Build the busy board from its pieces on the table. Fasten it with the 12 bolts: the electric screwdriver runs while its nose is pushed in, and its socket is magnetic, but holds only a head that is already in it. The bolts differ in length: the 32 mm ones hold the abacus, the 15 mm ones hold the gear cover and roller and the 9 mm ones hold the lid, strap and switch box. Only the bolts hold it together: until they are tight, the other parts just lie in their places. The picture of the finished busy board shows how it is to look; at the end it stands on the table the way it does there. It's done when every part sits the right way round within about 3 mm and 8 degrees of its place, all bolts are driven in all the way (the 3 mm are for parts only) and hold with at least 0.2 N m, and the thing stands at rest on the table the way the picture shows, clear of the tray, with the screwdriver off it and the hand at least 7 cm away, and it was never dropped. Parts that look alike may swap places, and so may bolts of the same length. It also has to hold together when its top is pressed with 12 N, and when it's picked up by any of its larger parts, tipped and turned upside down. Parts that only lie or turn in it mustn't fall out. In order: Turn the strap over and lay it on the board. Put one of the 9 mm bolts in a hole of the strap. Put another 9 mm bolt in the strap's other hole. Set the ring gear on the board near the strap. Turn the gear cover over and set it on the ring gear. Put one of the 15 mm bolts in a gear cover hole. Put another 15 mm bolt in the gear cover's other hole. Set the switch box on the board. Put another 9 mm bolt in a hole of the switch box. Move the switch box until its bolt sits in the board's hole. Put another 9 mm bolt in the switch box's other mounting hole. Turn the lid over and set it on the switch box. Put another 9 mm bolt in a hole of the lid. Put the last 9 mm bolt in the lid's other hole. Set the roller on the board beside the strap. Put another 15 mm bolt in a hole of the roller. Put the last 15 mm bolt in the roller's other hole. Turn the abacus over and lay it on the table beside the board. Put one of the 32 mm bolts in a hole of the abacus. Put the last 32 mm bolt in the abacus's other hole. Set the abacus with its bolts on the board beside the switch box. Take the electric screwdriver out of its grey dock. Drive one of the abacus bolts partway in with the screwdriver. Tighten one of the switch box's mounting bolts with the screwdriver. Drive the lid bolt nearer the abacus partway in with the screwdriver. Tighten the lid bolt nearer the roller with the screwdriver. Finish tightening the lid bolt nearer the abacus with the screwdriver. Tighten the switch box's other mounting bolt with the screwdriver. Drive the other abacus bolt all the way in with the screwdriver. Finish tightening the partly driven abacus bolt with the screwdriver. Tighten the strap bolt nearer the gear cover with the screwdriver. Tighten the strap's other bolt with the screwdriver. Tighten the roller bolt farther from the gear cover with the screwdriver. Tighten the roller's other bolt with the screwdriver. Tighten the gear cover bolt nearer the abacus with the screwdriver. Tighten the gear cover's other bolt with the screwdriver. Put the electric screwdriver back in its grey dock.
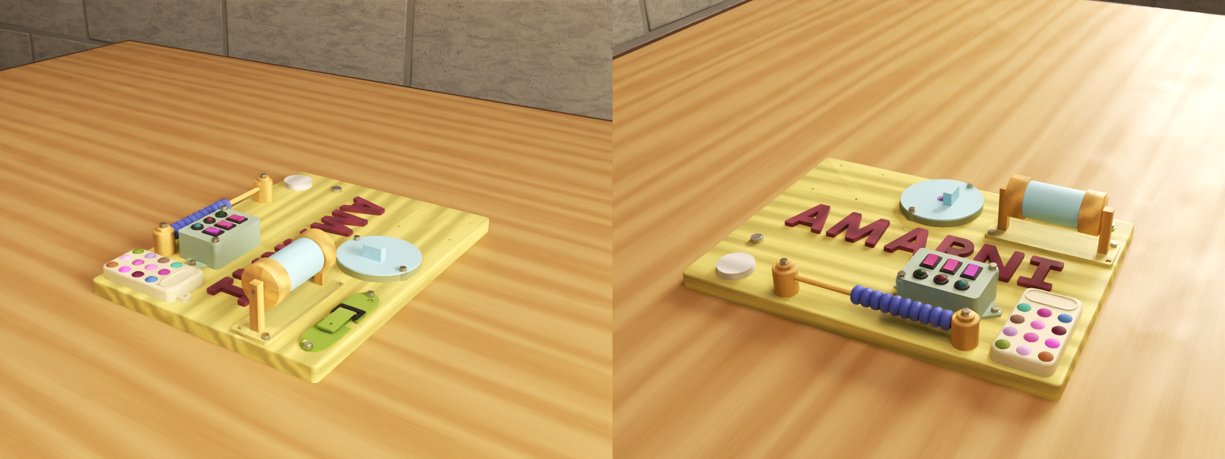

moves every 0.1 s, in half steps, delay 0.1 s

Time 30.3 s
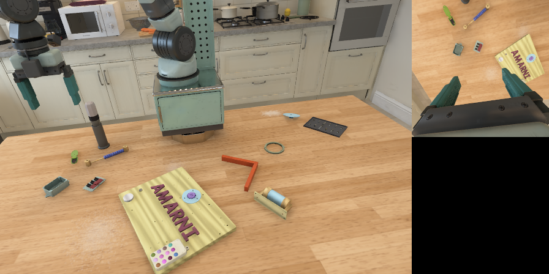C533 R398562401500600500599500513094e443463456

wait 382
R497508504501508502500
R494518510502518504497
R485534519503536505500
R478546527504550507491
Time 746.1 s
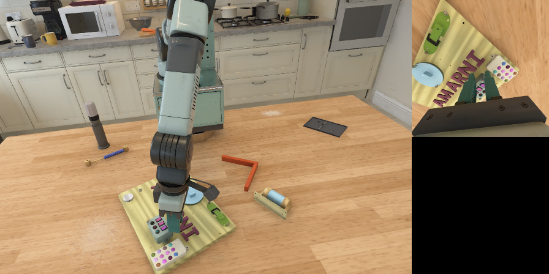C533 R474628356488599499490498401022e493507407

R578494536498474522500
R587496540497472524519
R587498540497470524500
R588500540497468524525
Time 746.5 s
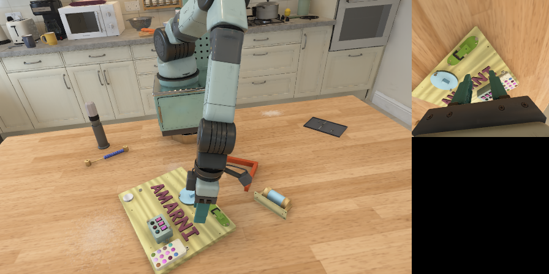C533 R490627363474596493510496401041e514507418

R594500537495468525500
R596500533494468523530
R592500533494470523500
R591498536492470524516
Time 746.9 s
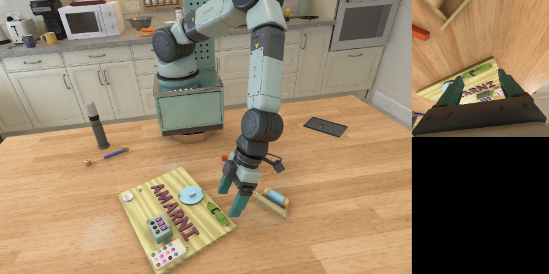C533 R510627371460590483533496406085e536512434

R592496538492470524500
R594496537491470523500
R595498536491468523500
R594502532489470522500
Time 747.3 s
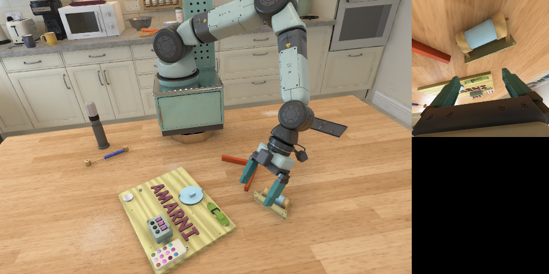C533 R530626378452581467553498415094e550520455

R576512525490476519500
R560520520492480515500
R542520516494486510500
R526516511497492506500
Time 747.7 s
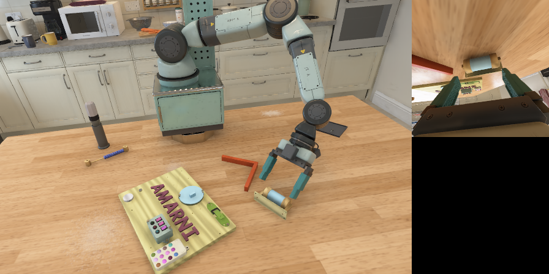C533 R542629383448573455565500424094e556531467

hold
R503504501500498500500
hold
hold
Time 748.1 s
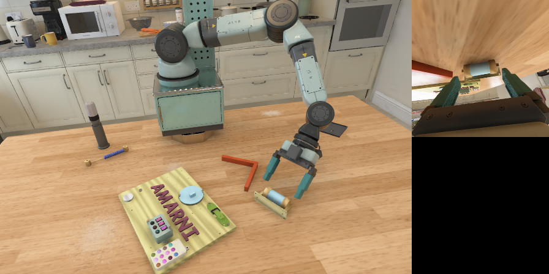C533 R544630383449572454567500425094e557532468

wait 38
R500502500
R498510496
R495516494
R495518494
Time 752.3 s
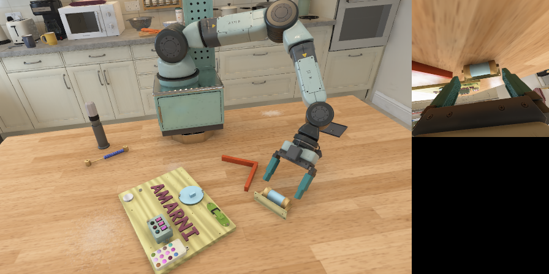C533 R544631383449573454567500425094e557534467

R495518494
R495516496
R496510497
R500504500
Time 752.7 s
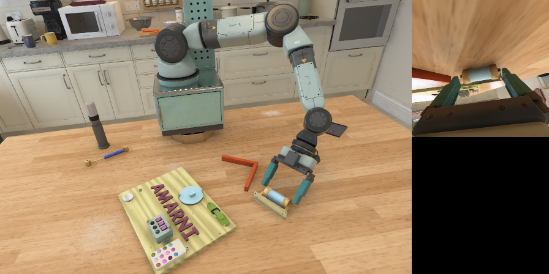C533 R543635382449573454567500425094e557536466

R500502500501500502473
hold
hold
hold
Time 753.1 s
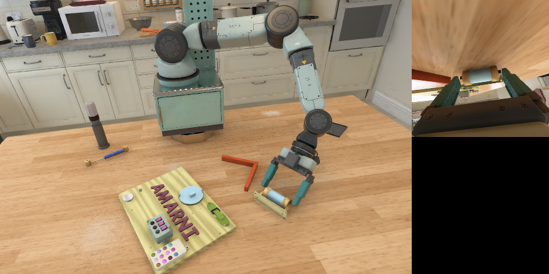C533 R543635382448572454567501425080e557537466

hold
hold
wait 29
R500492500
R500480500
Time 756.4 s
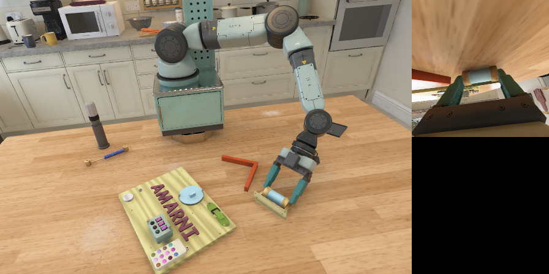C533 R543635382448572454567501425077e557536466

R495466498505494504500
R484452495514482513500
R472448490525468521500
R463456485534456530500
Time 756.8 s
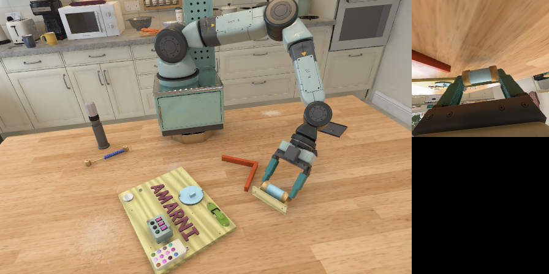C533 R540626381448572454575513435077e555527465

R455464483541448535500
R452468482545444538500
R452470482544446536500
R451472485545446538500e467452459
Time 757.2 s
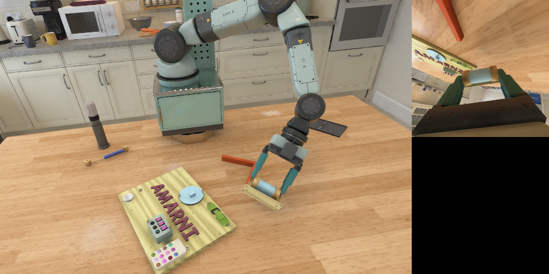C533 R530619377447572456585548476077e550516457

R454474486542446537500
R454474481544444536500
R455474478544444536500
R454472481545446535500
